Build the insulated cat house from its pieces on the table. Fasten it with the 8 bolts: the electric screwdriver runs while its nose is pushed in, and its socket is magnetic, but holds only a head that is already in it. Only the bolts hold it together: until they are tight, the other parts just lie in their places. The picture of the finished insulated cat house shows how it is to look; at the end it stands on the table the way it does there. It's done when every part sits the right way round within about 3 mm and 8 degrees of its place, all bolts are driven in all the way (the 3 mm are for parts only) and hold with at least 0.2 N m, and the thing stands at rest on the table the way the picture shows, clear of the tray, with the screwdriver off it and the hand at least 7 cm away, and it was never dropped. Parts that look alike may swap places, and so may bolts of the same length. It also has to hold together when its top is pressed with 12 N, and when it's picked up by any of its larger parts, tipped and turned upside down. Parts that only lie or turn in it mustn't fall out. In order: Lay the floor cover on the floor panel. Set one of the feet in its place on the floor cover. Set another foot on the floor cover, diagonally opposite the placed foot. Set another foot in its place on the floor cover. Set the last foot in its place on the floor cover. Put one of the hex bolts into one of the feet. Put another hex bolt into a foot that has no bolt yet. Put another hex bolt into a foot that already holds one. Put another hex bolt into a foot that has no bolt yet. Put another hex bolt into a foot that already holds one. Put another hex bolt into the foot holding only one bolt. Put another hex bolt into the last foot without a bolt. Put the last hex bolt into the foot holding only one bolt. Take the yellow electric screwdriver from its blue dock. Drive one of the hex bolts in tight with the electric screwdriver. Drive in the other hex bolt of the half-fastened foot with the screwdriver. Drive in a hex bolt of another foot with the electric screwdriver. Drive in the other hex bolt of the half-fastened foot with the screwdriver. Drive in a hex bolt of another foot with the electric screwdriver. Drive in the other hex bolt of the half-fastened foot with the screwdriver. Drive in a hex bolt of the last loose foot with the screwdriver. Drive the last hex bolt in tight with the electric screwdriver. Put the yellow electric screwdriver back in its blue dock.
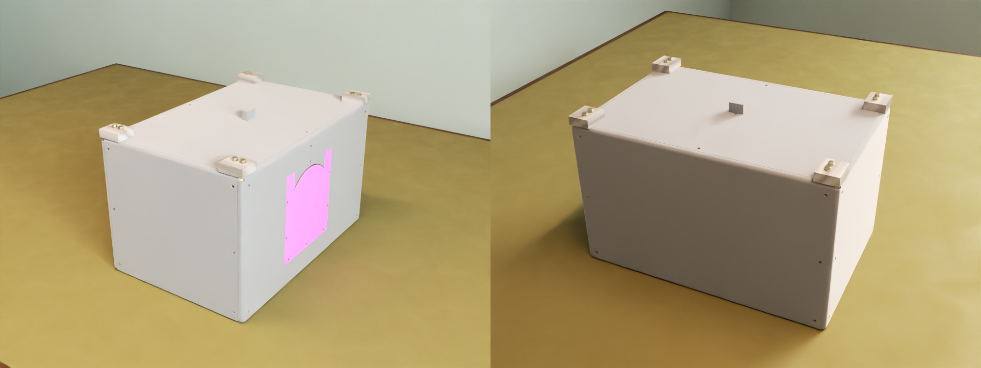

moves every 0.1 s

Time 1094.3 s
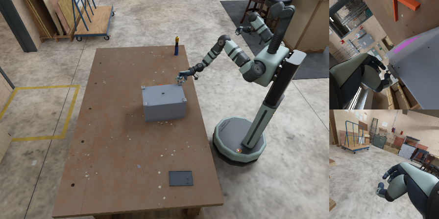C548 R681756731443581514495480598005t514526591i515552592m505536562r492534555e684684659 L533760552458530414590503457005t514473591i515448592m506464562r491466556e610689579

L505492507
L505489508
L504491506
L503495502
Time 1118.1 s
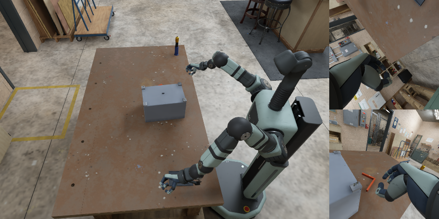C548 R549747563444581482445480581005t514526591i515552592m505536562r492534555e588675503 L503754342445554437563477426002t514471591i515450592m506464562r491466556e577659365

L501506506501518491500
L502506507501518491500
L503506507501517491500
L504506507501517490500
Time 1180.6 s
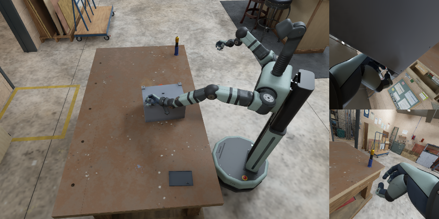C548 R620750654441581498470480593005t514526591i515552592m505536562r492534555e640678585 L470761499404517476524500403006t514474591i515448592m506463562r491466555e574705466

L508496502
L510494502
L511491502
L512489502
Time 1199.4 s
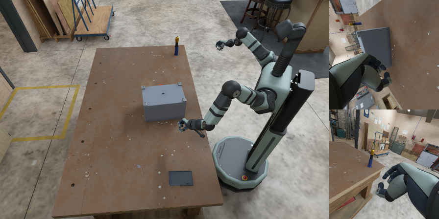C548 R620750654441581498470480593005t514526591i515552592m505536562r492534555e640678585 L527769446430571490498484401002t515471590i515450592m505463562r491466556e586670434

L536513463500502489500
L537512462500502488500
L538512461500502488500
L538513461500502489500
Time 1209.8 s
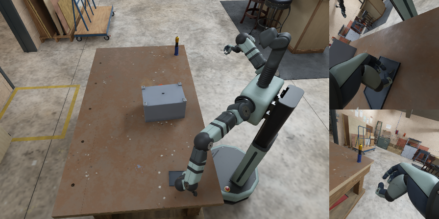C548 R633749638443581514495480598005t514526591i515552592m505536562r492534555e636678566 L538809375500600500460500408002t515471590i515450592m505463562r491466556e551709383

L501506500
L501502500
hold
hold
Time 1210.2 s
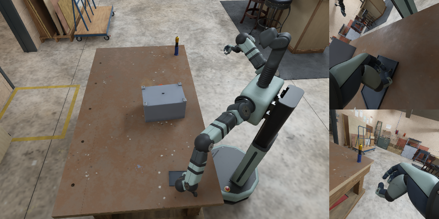C548 R633750638443581514495480598005t514526591i515552592m505536562r492534555e636678566 L538810375500600500461500408002t515471590i515450592m505463562r491466556e552710382

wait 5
L501500500
L501501499
L501502499
L500502500
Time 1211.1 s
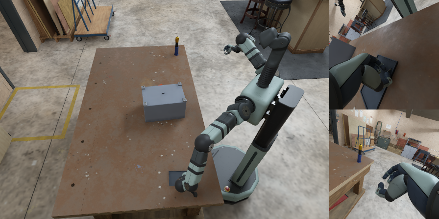C548 R633750638443581514495480598005t514526591i515552592m505536562r492534555e636678566 L538811375500600500461500408002t515471590i515450592m505463562r491466556e552711382

L501502501
L501499500
Lt499500501
L501499500
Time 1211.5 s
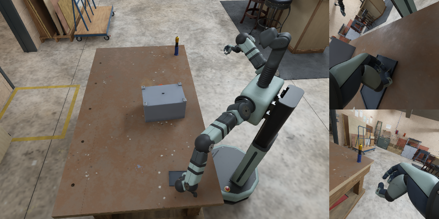C548 R633750638443581514495480598005t514526591i515552592m505536562r492534555e636678566 L538811375500600500461500408002t515472590i515450592m505463562r491466556e552711382

hold
hold
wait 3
L501500501500501500500
L501499502500505500500
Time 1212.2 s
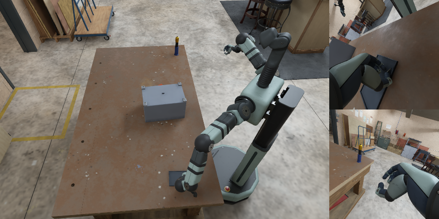C548 R633749638443581514495480598005t514526591i515552592m505536562r492534555e636678566 L538811375500600500460500408002t514471591i515450592m505463562r491466556e552711382

L502499503500509500500
L503499503500511500500
L503500503500512500500
L503500503500512500500
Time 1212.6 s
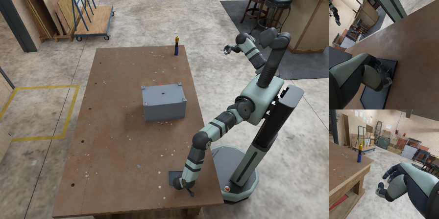C548 R633750638443581514495480598005t514526591i515552592m505536562r492534555e636678566 L539812376500600500446500416002t514472591i515450592m505463562r491466556e549710385

L503500503500512500500
L503499502500507500500
L501499500500503500500
hold
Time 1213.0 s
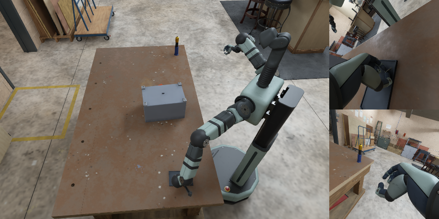C548 R633750638443581513495480598005t514526591i515552592m505536562r492534555e636678566 L539812377500600500438500421002t514472591i515450592m505463562r491466556e547709388

hold
L502499500e498503503
hold
hold
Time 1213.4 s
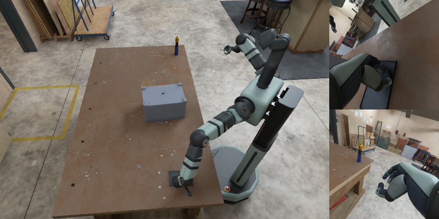C548 R633749638443581514495480598005t514526591i515552592m505536562r492534555e636679566 L539812377500600500438500421002t514472591i515450592m505463562r491466556e547710388

hold
L501500500
L501501500
L501502500i500501500
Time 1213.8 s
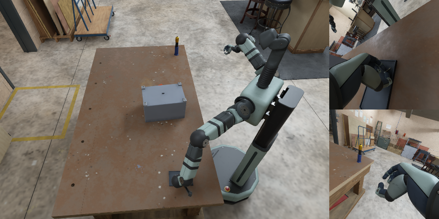C548 R633749638443581514495480598005t514526591i515552592m505536562r492534555e636679565 L539812377501600500438500421002t514471591i515450592m505463562r491466556e547710388

Lt500496500i500504500
Lt500495500i500505500
hold
L501501500t500496500i500504500
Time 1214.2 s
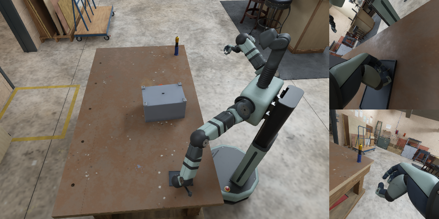C548 R633750638443581513495480598005t514526591i515552592m505536562r492534555e636679566 L539812377501600500438500421000t514467590i516454591m505463562r491466556e547710388

L501501500i500504500
Lt500500499i500501500
Lt501498498i501502498m500500498r500500498
Lm500500497
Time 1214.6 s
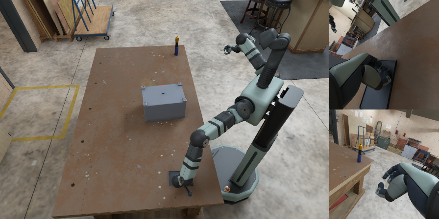C548 R633750638443581513495480598005t514526591i515552592m505536562r492534555e636679566 L539812377501600500438500421000t514467590i516456591m505463561r491466555e547710388

Lt501496498i501503499r500500497
L501501500i500503500m500500497
Lr500500498
Lm500500497r500500498
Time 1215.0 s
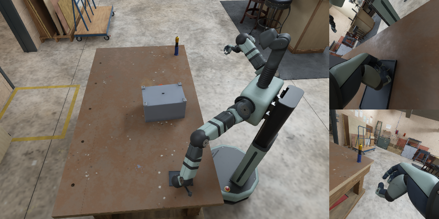C548 R633750638443581513495480598005t514526591i515552592m505536562r492534555e636679565 L539812377501600500438500421000t515466589i516456591m505463558r492466552e547710388

Lr500500498
Lm500500498r500500498
Lr500499498
Le497510504
hold
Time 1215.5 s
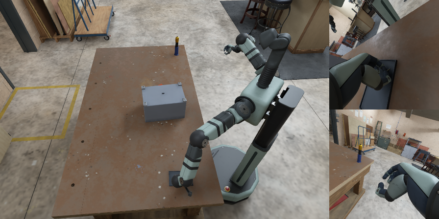C548 R633750638443581513495480598005t514526591i515552592m505536562r492534555e636679566 L539812377500600500438500422000t514466590i516456591m505463555r491465549e546712389

L501500499t500498499m500499499r500499499
L501498499t501498500i500502500
L501495499t501499500m500500501
L501491500i500501499r500500501
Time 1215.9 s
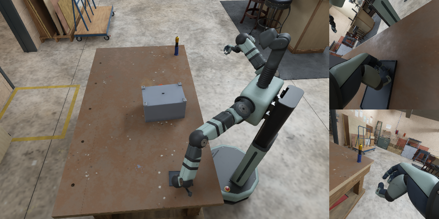C548 R633750638443581514495480598005t514526591i515552592m505536562r492534555e636679566 L539811377501600500438500421000t515467590i516456592m505462555r491464548e546712389

L500489500r500501502
L501487500t500498499m500500501
L502489500m500500501
L502493500m500500502r500500501
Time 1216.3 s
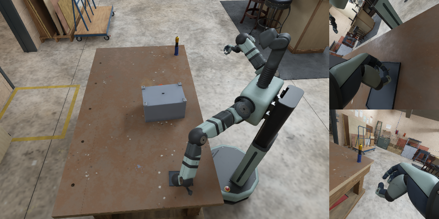C548 R633749638443581514495480598005t514526591i515552592m505536562r492534555e636678566 L539807377500600500438500421000t515467590i516456591m505463556r491465550e545710391

hold
L501499500r500500501
Lt500499500
hold
hold
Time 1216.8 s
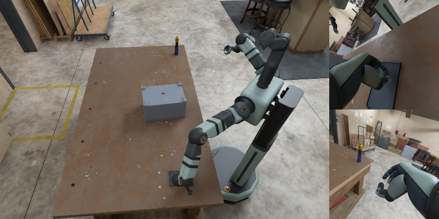C548 R633749638443581514495480598005t514526591i515552592m505536562r492534555e636678566 L539806377500600500438500421000t515467590i516456591m505463558r491465551e545709391

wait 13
Li500502499
hold
hold
hold
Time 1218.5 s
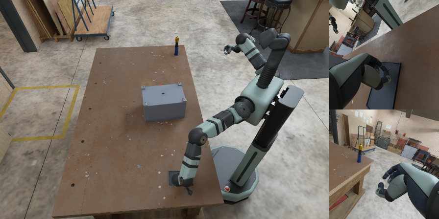C548 R633750638443581514495480598005t514526591i515552592m505536562r492534555e636678566 L539806377500600500438500421000t515466590i516456591m505463558r491465551e545709391

Lt499499499
hold
hold
Lt500499500
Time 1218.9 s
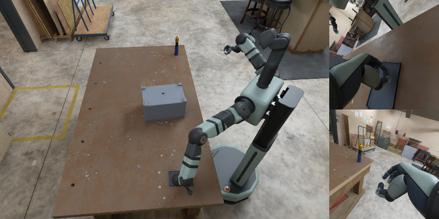C548 R633750638443581514495480598005t514526591i515552592m505536562r492534555e636678566 L539806377500600500438500421000t514467590i516456591m505463558r491465551e545709391

hold
hold
hold
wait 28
L501498500
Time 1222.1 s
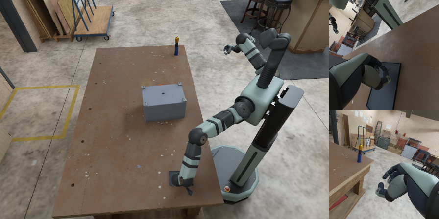C548 R633750638443581514495480598005t514526591i515552592m505536562r492534555e636678566 L539806377500600500438500421000t514466590i516456591m505463558r491465551e545709391

L500495500501501501500
L499492502503503502500
L497488503504505503500
L495485504506507504500
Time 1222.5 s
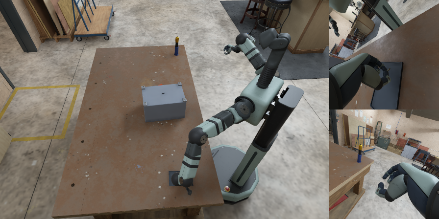C548 R633749638443581514495480598005t514526591i515552592m505536562r492534555e636678566 L538804377498600503435502424000t514466590i516456591m505463558r491465551e545708391

L493484505507509504500e504492496
L491484506508510504500
L490483509508509505500e505491495
L490485510508509505500
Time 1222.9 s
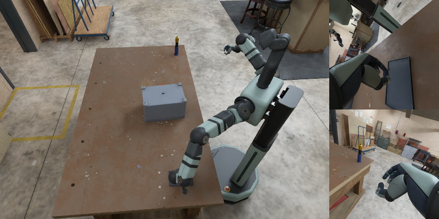C548 R633750638443581514495480598005t514526591i515552592m505536562r492534555e636679565 L534798380494599513427505432000t514466590i516456591m505463558r491465551e547705389

L489487512508509505500e505492496
L489489513508508505500
L490488514507507505500
L491489514507507504500
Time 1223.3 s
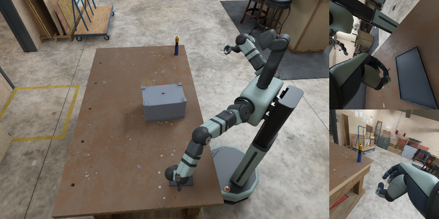C548 R633749638443581514495480598005t514526591i515552592m505536562r492534555e636679565 L529792386489596527418506443000t514466590i516456591m505463558r491465551e549703387

L490490515507507504500
L491491515506506504500
L491490515506506504500
L491490514506505504500
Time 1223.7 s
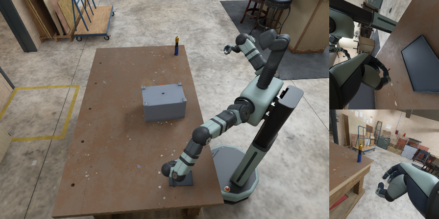C548 R633749638443581514495480598005t514526591i515552592m505536562r492534555e636679565 L525789392487593535413506451000t514466590i516456591m505463558r491465551e549703387

L491491513506505504500
L491492513506505503500
L490492515506505503500
L491492516506505504500
